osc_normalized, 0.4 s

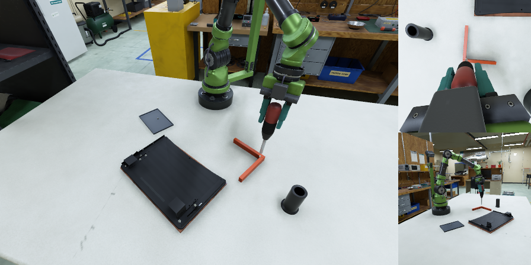R 399 -68 184, 12 -21 -97, -87 -49 0, 41. Camera 678 -441 542, -65 33 -69, 47 88 -2

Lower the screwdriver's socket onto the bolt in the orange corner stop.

[-0.003, 0.001, -0.067, 0.000, 0.000, 0.000, 0.35]
